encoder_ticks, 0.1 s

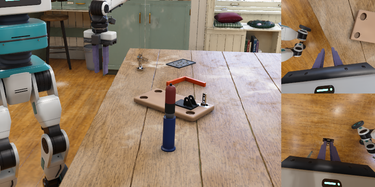R joints 72 67 -76 86 -97 86 152, 477 -440 103, 1 0 -100, -73 69 0, 15. L joints 94 52 -101 110 -91 82 0, 431 232 128, 0 0 -100, 85 53 0, 30. Torso joints 355. Base. Camera 1771 -499 619, -76 53 -36, 57 82 1
2869,2805,1178,3025,946,3031,3777,15,3112,2636,904,3300,1015,2980,2052,30,355,0,0,2048

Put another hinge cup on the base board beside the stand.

2871,2795,1178,3010,948,3037,3771,0,3111,2633,903,3293,1016,2980,2048,30,355,-25,0,2049
